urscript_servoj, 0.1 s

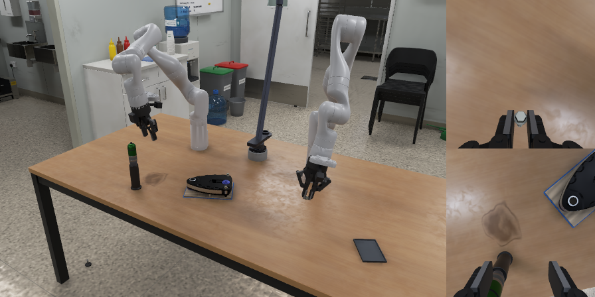R joints -16 39 -44 72 18 89 142, 516 -250 255, -22 5 -97, 22 98 0, 59. L joints -39 19 -18 127 -11 28 5, 399 415 127, 19 -13 -97, 43 -88 20, 14. Camera 1561 783 844, -77 -49 -42, -54 84 0
servoj([-0.2728, 0.6864, -0.7627, 1.2548, 0.3177, 1.5551, 2.4798]) # right
rq_move(80) # right
servoj([-0.6753, 0.3333, -0.3126, 2.2173, -0.1928, 0.4855, 0.0827]) # left
rq_move(214) # left

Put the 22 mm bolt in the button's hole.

servoj([-0.3345, 0.6367, -0.7894, 1.2688, 0.3981, 1.4923, 2.6337]) # right
servoj([-0.7912, 0.3149, -0.5076, 2.3104, -0.2956, 0.3773, 0.3397]) # left
rq_move(225) # left
